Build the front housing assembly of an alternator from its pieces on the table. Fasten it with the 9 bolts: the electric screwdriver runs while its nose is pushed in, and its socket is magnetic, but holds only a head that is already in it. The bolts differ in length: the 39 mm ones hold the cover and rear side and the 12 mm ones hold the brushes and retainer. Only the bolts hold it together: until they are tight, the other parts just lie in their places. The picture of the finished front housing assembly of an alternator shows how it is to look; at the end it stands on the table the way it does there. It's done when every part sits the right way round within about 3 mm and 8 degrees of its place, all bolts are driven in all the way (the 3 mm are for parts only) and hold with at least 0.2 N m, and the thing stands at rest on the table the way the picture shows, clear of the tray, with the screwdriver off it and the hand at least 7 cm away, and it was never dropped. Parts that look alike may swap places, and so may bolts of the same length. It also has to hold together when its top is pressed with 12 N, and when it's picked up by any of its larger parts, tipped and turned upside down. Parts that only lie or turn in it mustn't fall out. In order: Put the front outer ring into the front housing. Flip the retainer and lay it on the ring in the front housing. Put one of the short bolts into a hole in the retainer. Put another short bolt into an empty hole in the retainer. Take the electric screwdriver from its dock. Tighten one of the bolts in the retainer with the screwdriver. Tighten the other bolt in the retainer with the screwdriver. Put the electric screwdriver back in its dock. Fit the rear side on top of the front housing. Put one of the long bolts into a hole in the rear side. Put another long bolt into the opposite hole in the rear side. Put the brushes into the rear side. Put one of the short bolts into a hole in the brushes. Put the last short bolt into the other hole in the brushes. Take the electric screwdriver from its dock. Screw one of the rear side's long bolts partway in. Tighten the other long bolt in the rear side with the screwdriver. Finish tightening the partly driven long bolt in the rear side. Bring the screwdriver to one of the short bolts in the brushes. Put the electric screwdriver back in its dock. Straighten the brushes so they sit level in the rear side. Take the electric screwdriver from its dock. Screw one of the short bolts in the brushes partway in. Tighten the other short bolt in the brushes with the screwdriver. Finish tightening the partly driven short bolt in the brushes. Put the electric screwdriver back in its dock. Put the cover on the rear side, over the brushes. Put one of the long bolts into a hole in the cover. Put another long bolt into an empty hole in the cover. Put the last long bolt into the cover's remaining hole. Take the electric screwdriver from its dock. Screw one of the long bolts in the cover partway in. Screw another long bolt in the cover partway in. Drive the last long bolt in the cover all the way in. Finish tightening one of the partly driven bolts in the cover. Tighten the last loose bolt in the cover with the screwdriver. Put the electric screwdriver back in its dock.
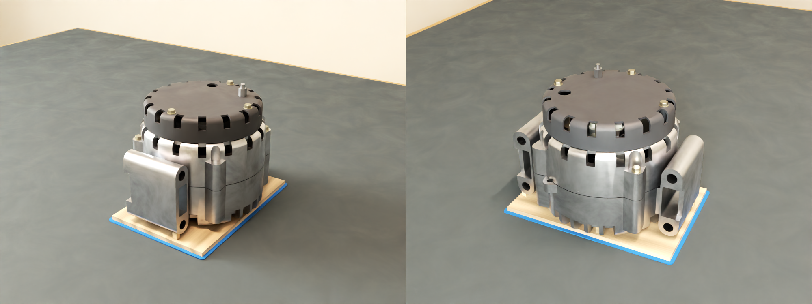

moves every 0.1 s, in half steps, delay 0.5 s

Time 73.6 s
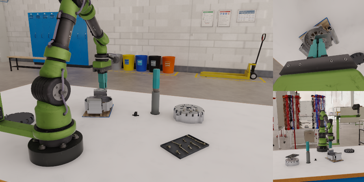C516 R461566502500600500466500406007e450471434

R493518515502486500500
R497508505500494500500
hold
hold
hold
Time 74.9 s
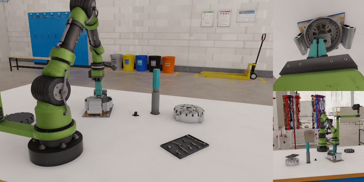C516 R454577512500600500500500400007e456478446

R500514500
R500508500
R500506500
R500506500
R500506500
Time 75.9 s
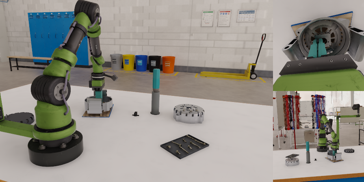C516 R454590511500600500499500400007e458483451

hold
R500500500500500500515
R500500500500500500513
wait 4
R500500500500500500534
R500488498
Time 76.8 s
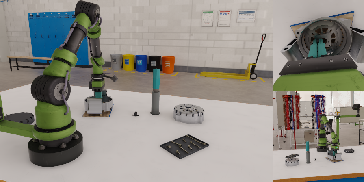C516 R454591511500600500499500400007e458483452

R500472498
R502458500
R502450502
R502452502
R500462502
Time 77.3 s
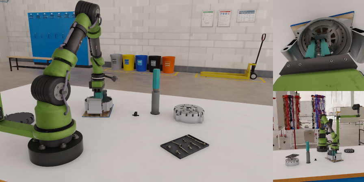C516 R454591511500600500499500400020e458483452

R500478500
R500492500
hold
hold
hold
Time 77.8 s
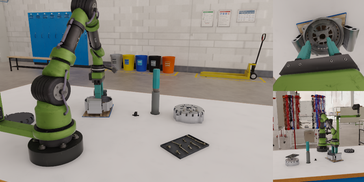C516 R454579512500600501499501400054e456479447

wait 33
R502500498500502500536
R517496488498508498500
R535492473499516494500
R552488461500524492500
R566486454498530489500
R573484449496534489500
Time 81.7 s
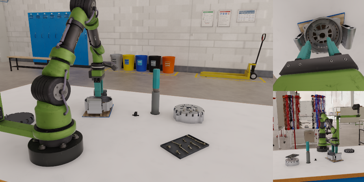C516 R454577512500600500499500400054e456478446

R574484445496536489500
R575482443496536489500
R575482441494534488500
R575484441494534490500
R575484441494536490500
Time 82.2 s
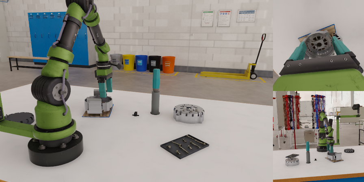C516 R467575502507600499478500402090e455475440

R571482440492536490500
R569482440492534490500
R571480440492536490500
R571480442492536492500
R571484442491536494500
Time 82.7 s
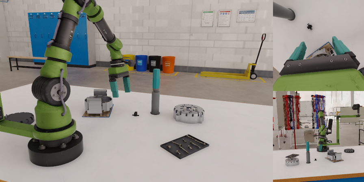C516 R488570487515598491447500415090e454471432

R573486443489534493500
R571486440489534493500
R569484440489536493500
R571482440489536495500
R570480444489534495500
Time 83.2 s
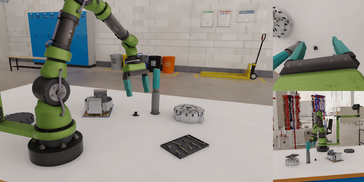C516 R507565470518596478422500438090e456471429

R568480444489534495500
R568482444488536497500
R569484442488536497500
R569484442488534497500
R566482445488532499500
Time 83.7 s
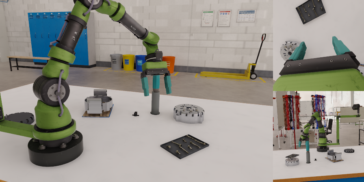C516 R527560454512592464406500467090e463474431

R561484450490530500500
R546488459492524500500
R533492471494516501500
R517496488498508500500
hold
